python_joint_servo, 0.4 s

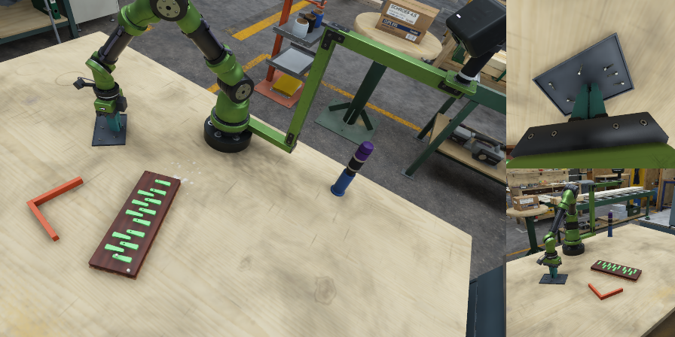R joints 23 34 -35 117 19 44 152, 230 -291 775, 0 0 -100, -87 -49 0, 6. Camera 654 378 1460, -62 -24 -74, -53 83 18
arm.servo_j([0.397, 0.587, -0.603, 2.043, 0.333, 0.774, 2.648])
arm.gripper.move(0.006)

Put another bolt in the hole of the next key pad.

arm.servo_j([0.392, 0.581, -0.615, 2.024, 0.312, 0.805, 2.649])
arm.gripper.move(0.021)
